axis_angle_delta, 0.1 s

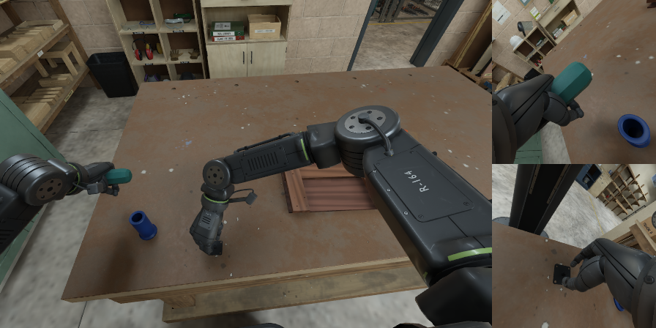R 359 48 29, 0 0 -100, -85 53 0, 13, tips 13 21 105, 13 58 106, 5 37 62, -8 34 56, -18 33 50. L 490 278 126, 0 -9 -100, -99 12 -1, 0, tips 13 -37 98, 18 -21 93, 5 -35 65, -8 -31 63, -19 -31 61. Base. Camera 131 -8 596, 65 -8 -76, -12 -99 0

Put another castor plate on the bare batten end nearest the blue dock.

right position: 0.0 -0.1 -1.3; rotation: -0.21 0.07 -0.98 0.8; gripper: 0.9; thumb: 0.0 0.5 -0.2; index: 0.0 -0.7 -0.2; middle: 0.0 0.0 -0.1; ring: 0.0 0.0 -0.1; little: 0.1 0.0 0.0
left position: 0.0 0.0 0.1; rotation: 1.00 -0.04 0.01 0.2; thumb: 1.0 -1.4 -0.5; index: 0.3 1.7 -1.7; middle: 0.0 -0.1 -0.3; ring: 0.0 -0.2 -0.8; little: 0.1 -0.2 -1.1
base: 0.0 0.0 0.0
